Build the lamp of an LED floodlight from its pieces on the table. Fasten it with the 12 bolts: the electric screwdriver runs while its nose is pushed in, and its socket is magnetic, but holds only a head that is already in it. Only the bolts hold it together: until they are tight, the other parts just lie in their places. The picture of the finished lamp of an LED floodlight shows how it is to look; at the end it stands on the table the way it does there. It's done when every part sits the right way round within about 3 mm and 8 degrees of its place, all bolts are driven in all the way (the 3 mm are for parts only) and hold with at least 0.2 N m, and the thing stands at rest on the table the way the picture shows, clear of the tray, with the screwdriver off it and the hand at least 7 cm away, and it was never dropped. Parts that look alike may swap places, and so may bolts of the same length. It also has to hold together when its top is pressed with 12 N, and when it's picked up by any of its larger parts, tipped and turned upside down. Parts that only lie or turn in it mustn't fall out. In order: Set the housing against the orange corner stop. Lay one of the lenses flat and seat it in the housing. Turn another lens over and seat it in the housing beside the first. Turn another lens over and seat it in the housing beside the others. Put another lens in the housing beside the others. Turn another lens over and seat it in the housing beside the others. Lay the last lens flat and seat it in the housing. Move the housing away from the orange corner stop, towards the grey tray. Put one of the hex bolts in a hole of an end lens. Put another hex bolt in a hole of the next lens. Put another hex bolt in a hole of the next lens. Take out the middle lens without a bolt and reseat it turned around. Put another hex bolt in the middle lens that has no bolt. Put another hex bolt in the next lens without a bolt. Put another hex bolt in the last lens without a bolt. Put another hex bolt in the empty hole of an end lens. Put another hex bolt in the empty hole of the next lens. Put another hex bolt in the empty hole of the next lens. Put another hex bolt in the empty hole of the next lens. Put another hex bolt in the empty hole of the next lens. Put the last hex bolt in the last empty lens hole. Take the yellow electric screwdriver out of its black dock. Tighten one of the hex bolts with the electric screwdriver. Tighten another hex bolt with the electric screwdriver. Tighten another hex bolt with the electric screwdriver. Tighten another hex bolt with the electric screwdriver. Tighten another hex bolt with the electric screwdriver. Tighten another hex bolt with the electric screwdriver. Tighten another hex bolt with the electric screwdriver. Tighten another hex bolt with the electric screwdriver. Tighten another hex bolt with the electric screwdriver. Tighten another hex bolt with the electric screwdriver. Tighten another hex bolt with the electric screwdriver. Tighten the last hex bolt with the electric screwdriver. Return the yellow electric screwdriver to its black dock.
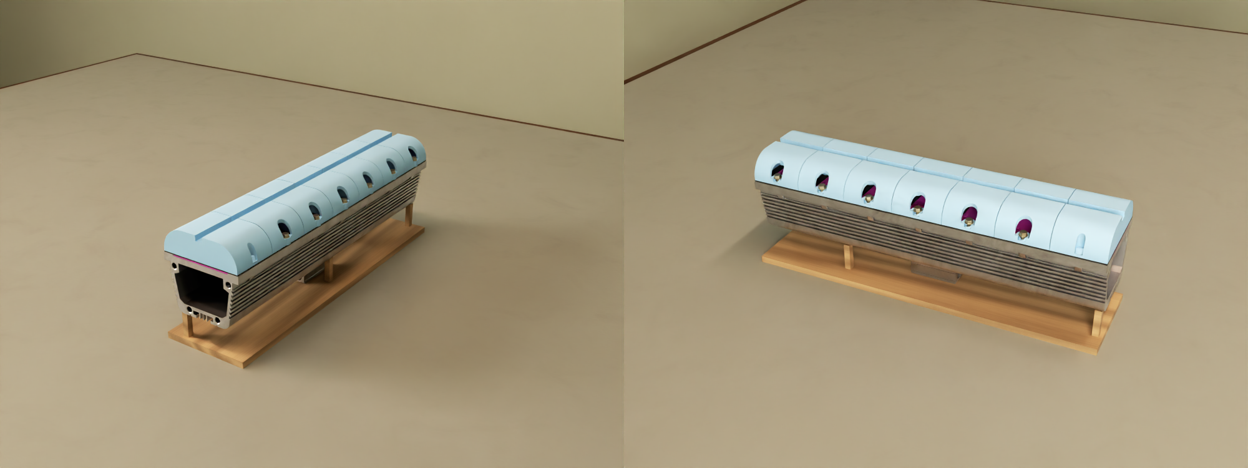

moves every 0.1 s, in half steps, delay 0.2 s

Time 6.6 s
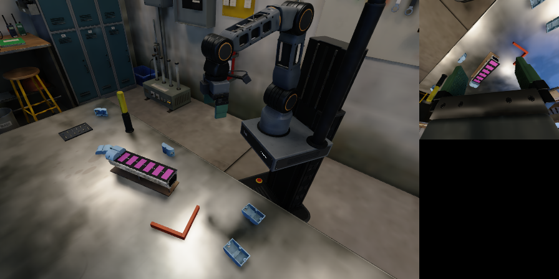C538 R505593411499600500535501406094e572530461

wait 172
R496500507
R492500519500502500500
R482500538500506500500
R471500559500510500500
R464500576500514500500
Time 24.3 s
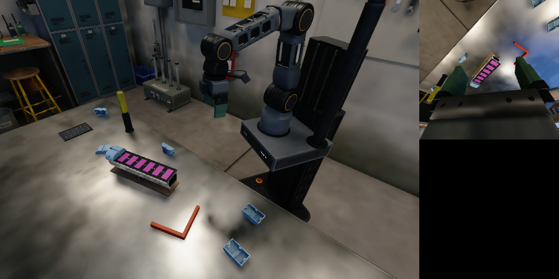C538 R504593414499600500534501406094e573530462

R461500586500514500500
R458500591500514500500
R458500591502514501500
R458500591502514501500
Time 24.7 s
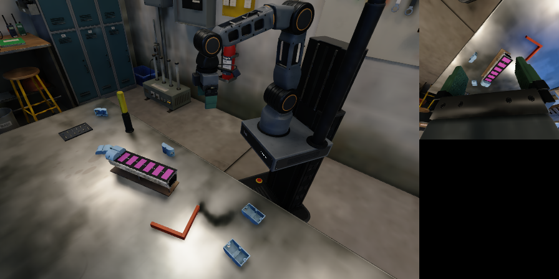C538 R496593431499600500525500403094e573529464

R459500589502516501500
R463500591502518501500
R470500595502520501500
R477500599500524500500
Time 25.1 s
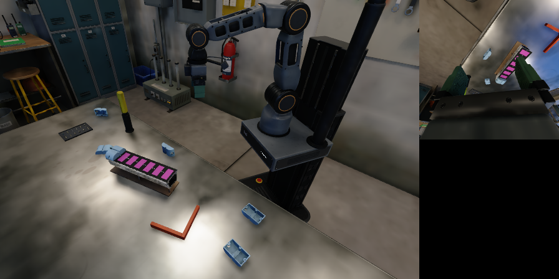C538 R487593451499600500513500401094e569530465

R484500598500526500500
R490500596503528499500
R496500597503530499500
R500500598502530501500
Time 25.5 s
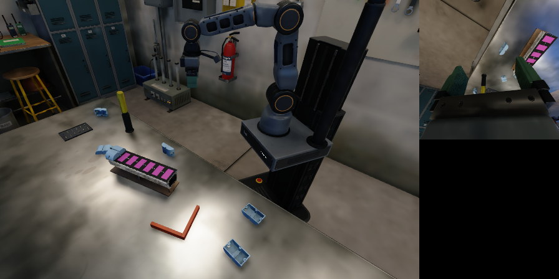C538 R483593473499600500495500400094e566530468

R507500599502528501500
R512502597500528500500
R516502597501528498500
R522500595503528499500
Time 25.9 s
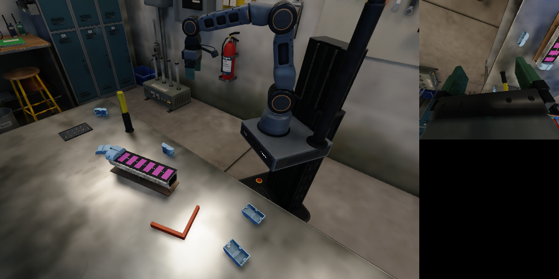C538 R484593495499600500473500404094e564531472

R529498595502528501500
R535498596500528500500
R538500590501526498500
R543500589503526499500
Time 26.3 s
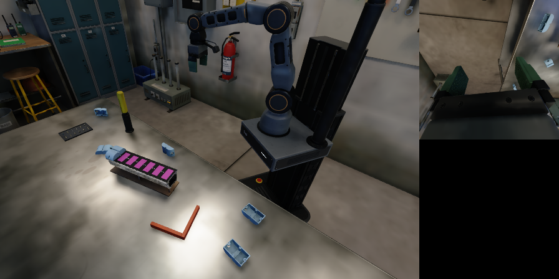C538 R489593516500600500453500412094e563532477

R547500586502526501500
R554500585500528500500
R558502583501528498500
R563502578501526498500
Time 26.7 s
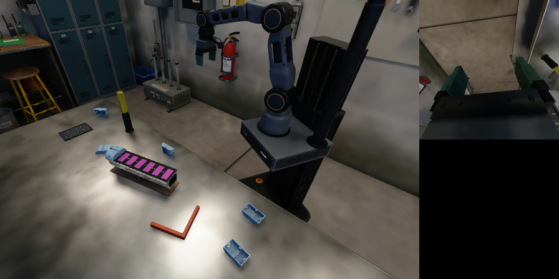C538 R499593535500600500436500423094e563532482

R564500572500526500500
R567500570502526501500
R572500570503526499500
R570498564501524498500
